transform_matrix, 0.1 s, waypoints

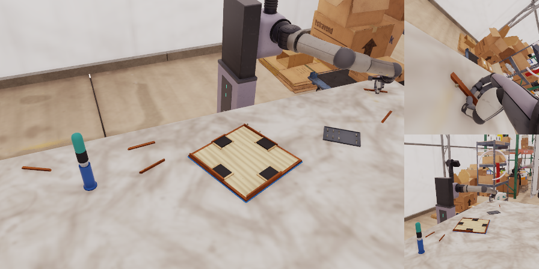R 495 -360 -6, 0 1 -100, 57 82 1, 0, tips 15 30 89, 16 49 90, 6 37 53, -8 35 48. Base. Camera -862 -1488 914, 28 74 -61, 94 -35 0
matrix: -0.823 0.568 0.004 0.495 0.568 0.823 0.012 -0.360 0.003 0.012 -1.000 -0.006; gripper: 0.000; thumb: 0.015 0.030 0.089; index: 0.016 0.049 0.090; middle: 0.006 0.037 0.053; ring: -0.008 0.035 0.048
base: 0.000 0.000 0.000

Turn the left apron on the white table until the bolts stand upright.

matrix: -0.820 0.573 -0.003 0.495 0.573 0.820 0.012 -0.361 0.009 0.008 -1.000 -0.009; thumb: 0.015 0.034 0.088; index: 0.016 0.044 0.089; middle: 0.006 0.038 0.053
